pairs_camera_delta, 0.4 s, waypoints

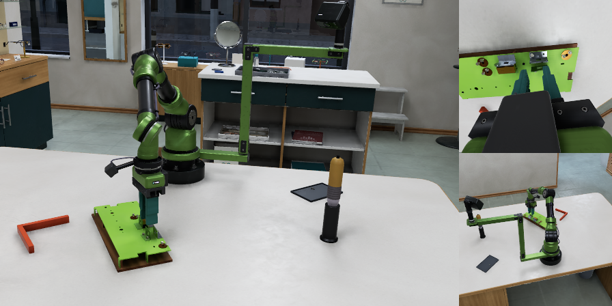R -200 157 1217, -4 95 31, 51 28 -81, 27. Camera 612, 4 -95 -31

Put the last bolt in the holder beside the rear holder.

position x=+138 y=-7 z=+61 rotation rx=+1.1 ry=-24.4 rz=-8.2
